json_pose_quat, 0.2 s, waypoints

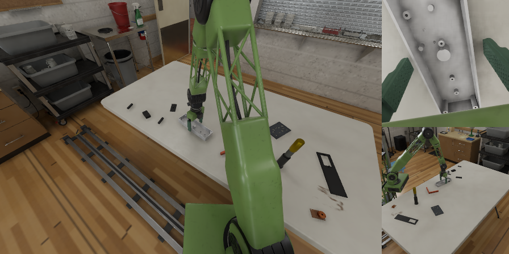R 684 190 32, 0 0 -100, 74 -67 0, 101. Base. Head 2 48. Camera 19 197 747, 67 2 -74, 3 -100 0
{"arm": {"position": [0.684, 0.190, 0.032], "rotation": [0.001, -0.915, -0.403, -0.002], "gripper": 0.101}, "base": [0.000, 0.000, 0.000], "head": [0.034, 0.836]}

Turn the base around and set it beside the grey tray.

{"arm": {"position": [0.684, 0.191, 0.023], "rotation": [0.001, -0.915, -0.404, -0.002]}}
